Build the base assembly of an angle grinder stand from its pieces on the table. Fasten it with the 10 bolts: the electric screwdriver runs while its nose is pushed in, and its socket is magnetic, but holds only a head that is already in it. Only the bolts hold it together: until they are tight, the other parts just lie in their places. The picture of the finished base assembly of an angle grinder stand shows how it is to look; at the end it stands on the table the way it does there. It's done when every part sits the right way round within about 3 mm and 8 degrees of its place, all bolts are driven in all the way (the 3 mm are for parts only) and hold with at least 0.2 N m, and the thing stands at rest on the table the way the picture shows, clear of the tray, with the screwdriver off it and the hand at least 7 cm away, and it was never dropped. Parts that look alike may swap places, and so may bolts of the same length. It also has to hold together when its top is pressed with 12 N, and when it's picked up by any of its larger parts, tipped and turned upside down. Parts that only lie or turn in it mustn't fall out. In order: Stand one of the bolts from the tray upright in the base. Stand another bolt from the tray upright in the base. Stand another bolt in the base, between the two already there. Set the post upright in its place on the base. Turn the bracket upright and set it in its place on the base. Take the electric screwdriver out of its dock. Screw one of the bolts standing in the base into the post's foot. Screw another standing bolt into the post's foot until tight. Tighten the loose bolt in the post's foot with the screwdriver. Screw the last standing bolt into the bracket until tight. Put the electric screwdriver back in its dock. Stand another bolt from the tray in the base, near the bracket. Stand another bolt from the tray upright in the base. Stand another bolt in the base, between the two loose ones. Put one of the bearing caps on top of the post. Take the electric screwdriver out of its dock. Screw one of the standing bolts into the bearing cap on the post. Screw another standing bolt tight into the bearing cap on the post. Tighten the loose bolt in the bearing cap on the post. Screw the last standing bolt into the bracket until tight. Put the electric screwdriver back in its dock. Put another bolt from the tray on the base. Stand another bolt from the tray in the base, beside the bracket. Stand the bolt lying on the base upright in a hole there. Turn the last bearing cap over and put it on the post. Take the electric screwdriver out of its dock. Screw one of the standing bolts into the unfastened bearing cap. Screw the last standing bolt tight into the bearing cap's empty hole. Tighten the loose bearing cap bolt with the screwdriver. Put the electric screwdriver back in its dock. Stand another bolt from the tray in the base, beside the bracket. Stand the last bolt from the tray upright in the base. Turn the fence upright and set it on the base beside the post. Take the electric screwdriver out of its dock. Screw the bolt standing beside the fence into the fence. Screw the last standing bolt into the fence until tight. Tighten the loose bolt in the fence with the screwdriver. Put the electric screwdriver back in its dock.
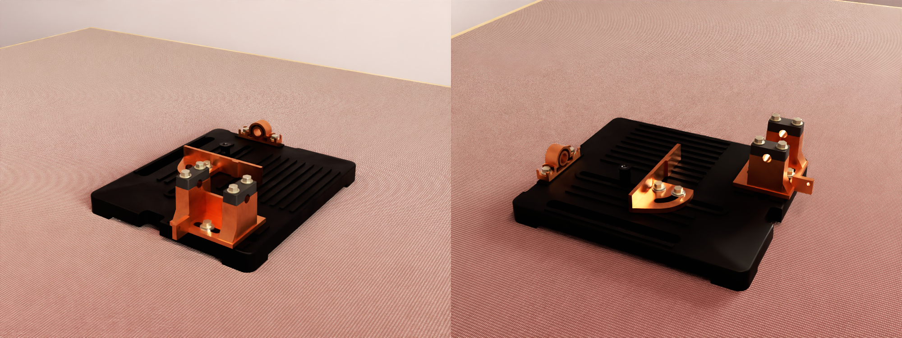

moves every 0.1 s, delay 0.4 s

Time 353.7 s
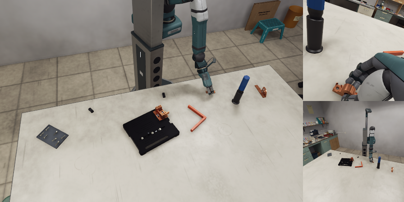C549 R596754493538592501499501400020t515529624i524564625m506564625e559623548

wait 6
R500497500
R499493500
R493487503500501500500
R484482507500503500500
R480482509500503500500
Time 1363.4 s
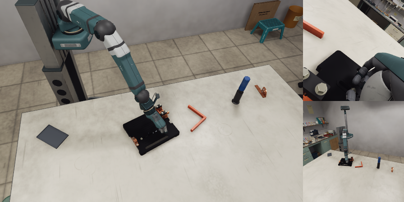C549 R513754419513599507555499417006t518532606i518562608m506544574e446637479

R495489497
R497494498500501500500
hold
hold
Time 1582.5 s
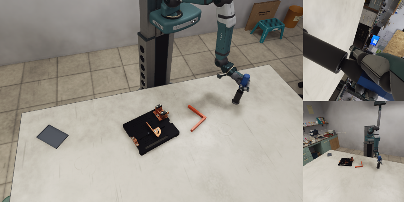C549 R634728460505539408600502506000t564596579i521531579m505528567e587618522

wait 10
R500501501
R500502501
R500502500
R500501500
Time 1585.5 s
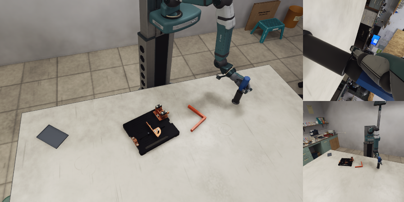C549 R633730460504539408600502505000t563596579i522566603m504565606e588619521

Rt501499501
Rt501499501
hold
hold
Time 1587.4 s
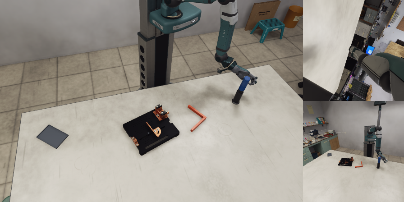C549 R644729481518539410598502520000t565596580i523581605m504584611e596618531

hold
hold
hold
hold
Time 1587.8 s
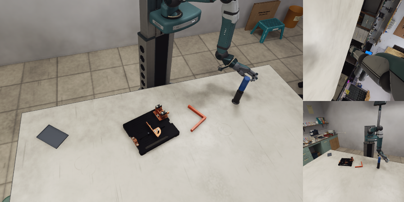C549 R647730486521539410597502523000t565596580i523581605m504584611e597618533

hold
hold
hold
hold
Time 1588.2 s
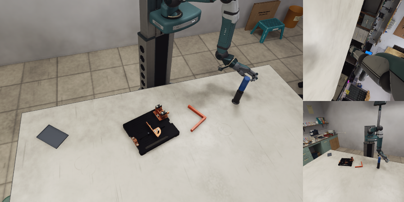C549 R647730486521539410597502523000t565596580i523581605m504584611e597618533

hold
hold
hold
hold
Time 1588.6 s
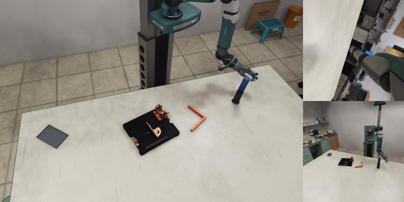C549 R647730486521539410597502523000t565596580i523581605m504584611e597618533

done
